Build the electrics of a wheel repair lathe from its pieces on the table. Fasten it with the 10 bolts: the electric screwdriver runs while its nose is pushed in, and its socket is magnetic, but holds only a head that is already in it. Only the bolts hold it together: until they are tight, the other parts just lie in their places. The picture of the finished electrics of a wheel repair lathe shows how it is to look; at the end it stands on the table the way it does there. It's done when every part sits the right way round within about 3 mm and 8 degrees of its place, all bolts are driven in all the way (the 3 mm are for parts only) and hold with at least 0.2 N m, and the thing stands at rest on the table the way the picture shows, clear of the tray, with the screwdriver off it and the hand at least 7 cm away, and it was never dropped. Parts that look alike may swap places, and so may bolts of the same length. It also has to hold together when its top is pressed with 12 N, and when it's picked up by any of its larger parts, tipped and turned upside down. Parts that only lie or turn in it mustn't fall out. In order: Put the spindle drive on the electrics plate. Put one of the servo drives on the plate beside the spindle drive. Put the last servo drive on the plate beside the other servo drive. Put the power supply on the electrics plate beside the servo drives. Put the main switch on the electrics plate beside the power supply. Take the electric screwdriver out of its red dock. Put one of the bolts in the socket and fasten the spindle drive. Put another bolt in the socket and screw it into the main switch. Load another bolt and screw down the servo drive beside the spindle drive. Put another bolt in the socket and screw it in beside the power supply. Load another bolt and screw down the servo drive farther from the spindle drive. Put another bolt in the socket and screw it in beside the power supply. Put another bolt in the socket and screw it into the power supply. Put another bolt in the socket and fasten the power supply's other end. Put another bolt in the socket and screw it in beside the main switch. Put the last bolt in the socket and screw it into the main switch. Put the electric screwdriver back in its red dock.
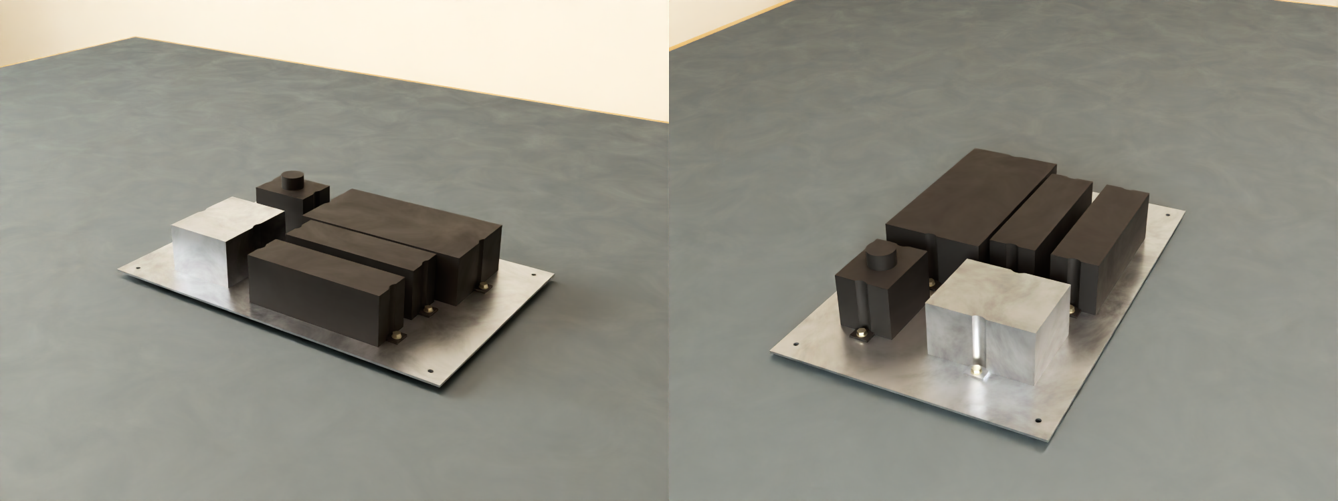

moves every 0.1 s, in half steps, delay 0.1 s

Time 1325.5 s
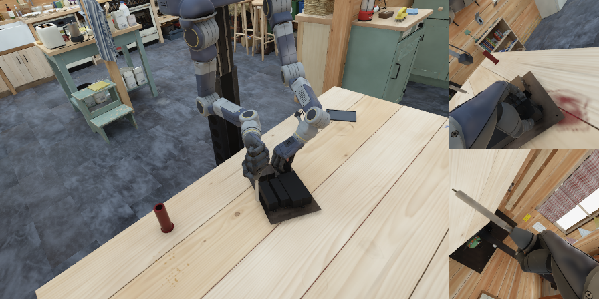C538 R499632389438500421579500438000t536563603i520536570m505534570r491531564l476537554e467640510 L539688455497600499598503520033t515478624i521430626m504431625r488431621l472436609e561627532

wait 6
L500500500497502501500
Rr499509486 L501500498496502502500
L501500498
L503502499
L502500504
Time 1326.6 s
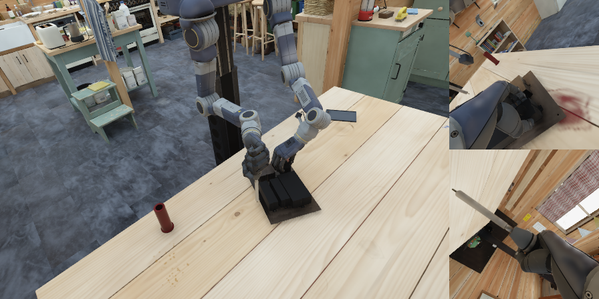C538 R499632389438500421579500438000t536563603i520536570m505534570r491531564l476537554e467640510 L539688454496600498598504519033t515478624i521430626m504431625r488431621l472436609e561626531

L500498507
L497500508
L497500505
L496498502
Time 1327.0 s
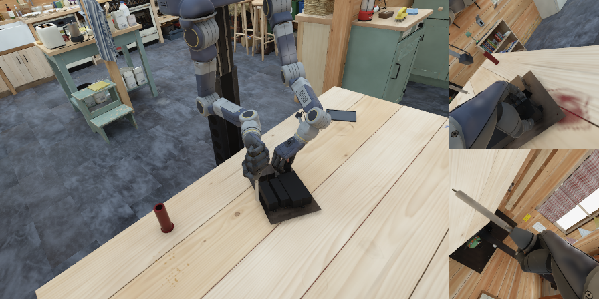C538 R499632389438500421579500438000t536563603i520536570m505534570r491531564l476537554e467640510 L539689454496600498598504519033t515478624i521430626m504431625r488431621l472436609e561627532

L498498499
hold
L502498504
L502500504
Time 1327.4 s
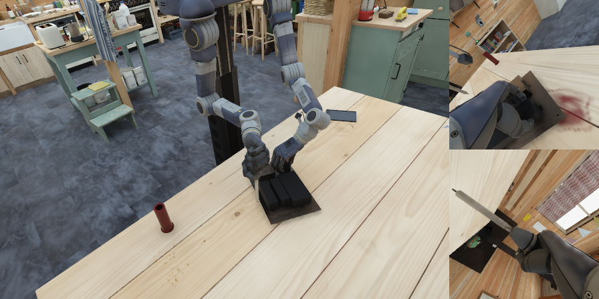C538 R499632389438500421579500438000t536563603i520536570m505534570r491531564l476537554e467640510 L539689454496600498598504519033t515478624i521430626m504431625r488431621l472436609e561627531

hold
hold
hold
Ri501509488
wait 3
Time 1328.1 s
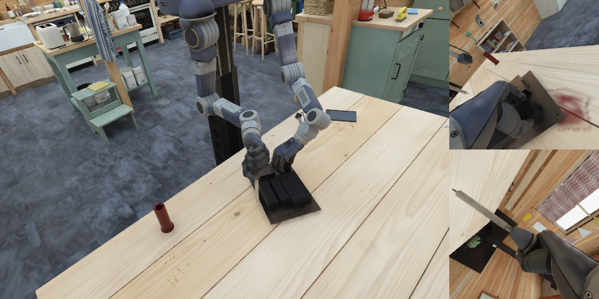C538 R499632389438500421579500438000t536563603i520536570m505534570r491531564l476537555e467640510 L539689454496600498598504519033t515478624i521430626m504431625r488431621l472436609e561627531

hold
Rl503505498
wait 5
Lt502467489m500512495
hold
hold
hold
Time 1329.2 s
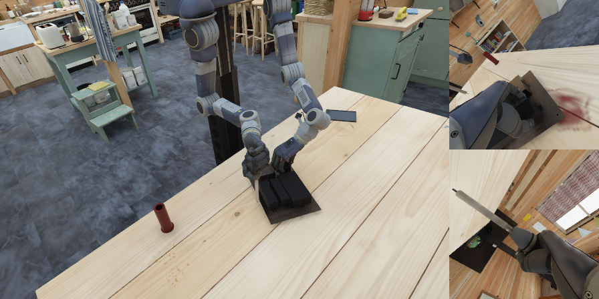C538 R499632389438500421579500438000t536563603i520536570m505534570r491531564l476537555e467640510 L539689454496600498598504519033t516478624i521430626m504431625r488431621l472436609e561627531

Rr499509485
Lt501467489
hold
hold
Rl503505497
hold
hold
hold
Ri500509487
hold
Rr498509486
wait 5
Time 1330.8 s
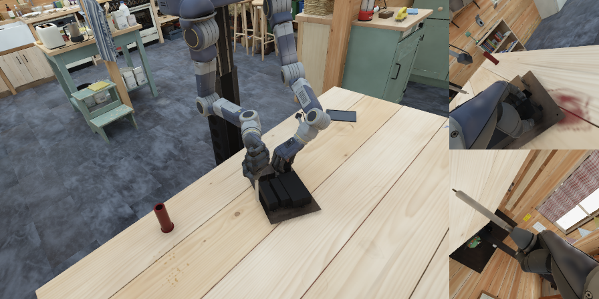C538 R499632389438500421579500438000t535563603i519536570m505534570r491531564l476537554e467640510 L539689454496600498598504519033t516478624i521430626m504431625r488431621l472436609e561627531

hold
hold
hold
Rl504506498
Ri501508487
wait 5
Rl503505497
hold
Rr499509486
hold
hold
hold
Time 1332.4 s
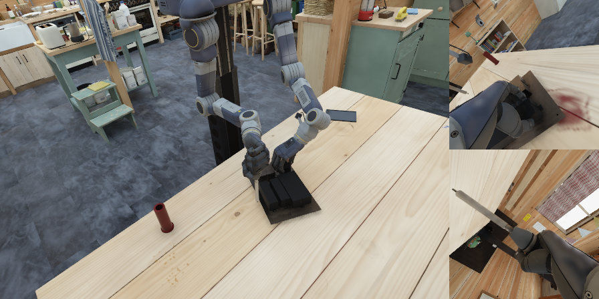C538 R499632389438500421579500438000t536563603i520536570m505534570r491531564l476537554e467640510 L539689454496600498598504519033t516478624i521430626m504431625r488431621l472436609e561627531

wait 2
Lt500467490
hold
Rl503506498
Lt501467489
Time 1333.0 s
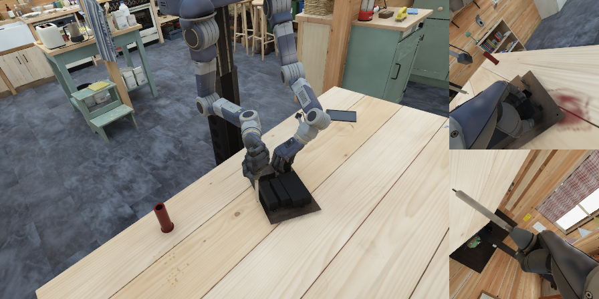C538 R499632389438500421579500438000t536563603i520536570m505534570r491531564l476537555e467640510 L539689454496600498598504519033t515479625i521430626m504431625r488431621l472436609e561627531

Lm500511496
hold
hold
Lm501511496
hold
hold
Rl502505497 Lt500467489
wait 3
L501500503t500483496i500510498m500506498r500502500
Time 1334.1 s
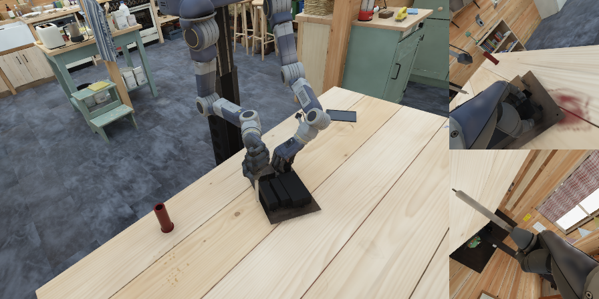C538 R499632389438500421579500438000t536563603i520536570m505534570r491531564l476537554e467640510 L539689454496600498598504519034t515479625i521430626m504431625r487431622l472436609e561627531

Lt501500500i500501500m500501500r500501500
Lt500501500i500499500m500499500r500498500l500498500
Lt500502500i500497500m500497500r500497500l500497500
Lt500503500i500496500m500496500r500496500l500495500
Ri501508491m500508494r499507490l503502499 Lt500507500i500492500m500492500r500492500l500487500
Rm500509494l503503499 Lt499505500i500494500m500492501l501488500
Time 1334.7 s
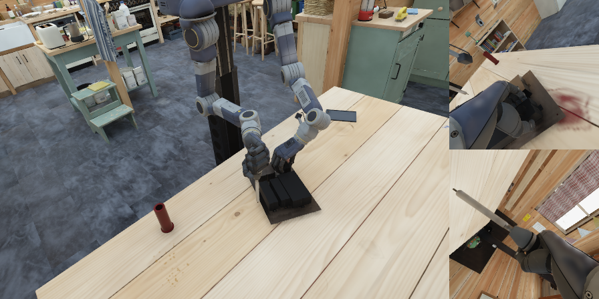C538 R499632389438500421579500438000t535563603i520536567m505536568r491533560l477539553e467640510 L539689454496600498598504519040t516482625i521426626m504428625r487427622l472432609e561627531

Rl504503499 Lt499502500m500491501r500495500l501490500
Rr499508491 Lm501491501
Lm501491500l500498500
Ri500508491l502502500 Lm501490500
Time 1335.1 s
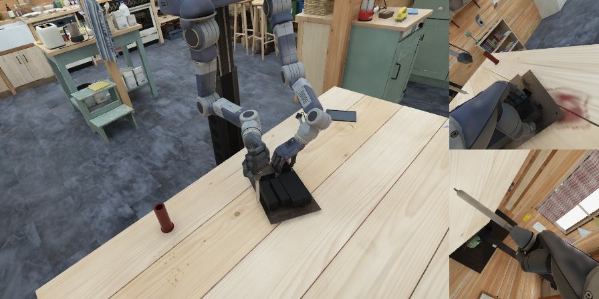C538 R499632389438500421579500438000t535563603i520537568m506536568r491533561l478539553e467640510 L540689454496600498598504519048t515486625i521421626m504425625r487421622l473419609e561627531

Lt500499500
Lm500490501
Rr499508491 Lm500489501
Rl501502501
Rm500508493l501501501 Lm500489501
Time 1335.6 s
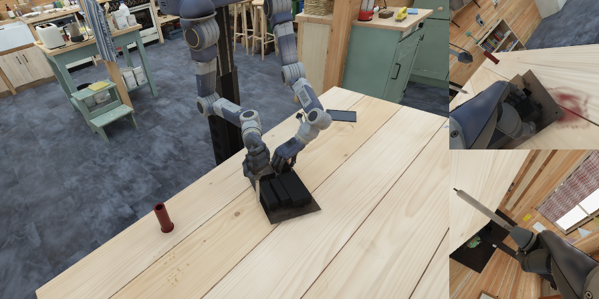C538 R499632389438500421579500438000t535563603i520537568m505536568r491533561l477539553e467640510 L540689454496600498598504519048t515485625i521421626m504423625r487421622l473419609e561627532

Rr498508492l502501501 Lm500488501
Ri501508491l502500501
Rl502501501 Lm499488501
Rm500508492l502500501 Lm499487501
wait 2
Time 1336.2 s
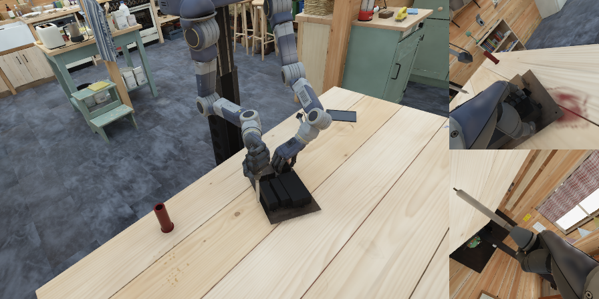C538 R499632389438500421579500438000t535563603i520537568m506536568r490533562l477539554e467640510 L540689454496600498598504519048t515485625i521421626m504422625r487421622l473419609e561627532

Rr499508491l502500501 Lm500487501
Rl502499501
hold
Rm499508492
Rr499508492 Lm500487500
hold
Rl502500500
hold
hold
Lm499486501
hold
Rm500508492 Lm499486500
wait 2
